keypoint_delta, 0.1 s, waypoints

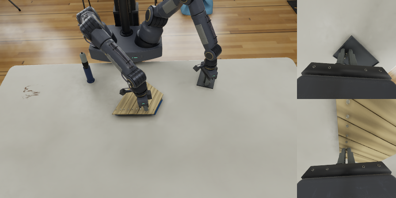R -47 960 727, 15 99 0, -9 1 100, 6. L 298 991 927, 0 100 0, -31 0 95, 12. Base. Camera 1011, -3 77 63, 100 4 0

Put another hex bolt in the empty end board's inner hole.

R500499499499500508500500496 L500503500500500500500500500 B500500500
